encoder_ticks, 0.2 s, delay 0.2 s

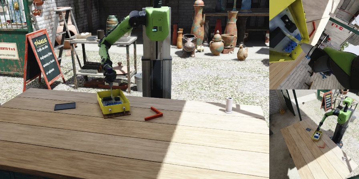R joints -26 51 109 0 -47, 483 -365 963, 91 -39 -16, 36 92 -17, 0, tips 36 65 102, 19 36 72, 5 34 71, -9 30 67. Torso joints 776. Base. Camera 2258 -76 1590, -93 -5 -37, -4 100 -3
1757,2623,3283,2043,1518,0,36,65,102,19,36,72,5,34,71,-9,30,67,776,0,0,2048

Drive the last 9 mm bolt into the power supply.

1741,2685,3298,2069,1565,0,34,73,97,21,43,54,6,42,56,-9,40,51,776,0,0,2048
